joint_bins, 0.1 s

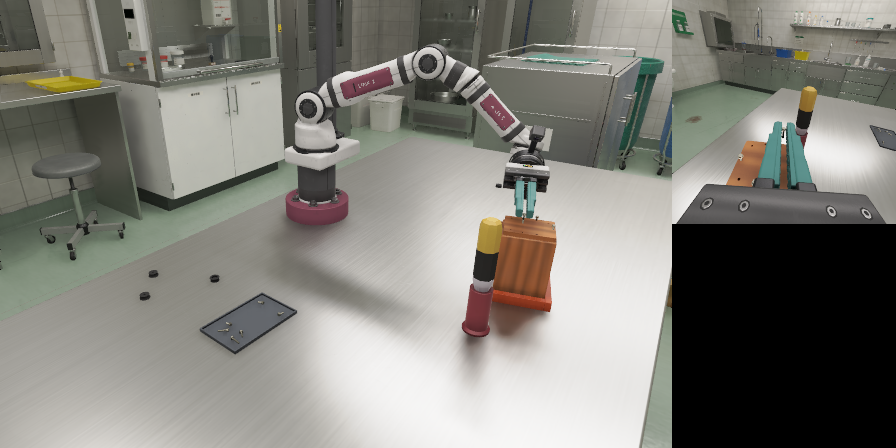R joints -15 62 71 -112 96 -77, 557 -101 185, 29 -94 -20, -96 -30 0, 6. Camera 745 -935 530, -53 73 -43, 81 59 0

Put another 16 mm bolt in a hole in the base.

128 130 127 128 128 129 0
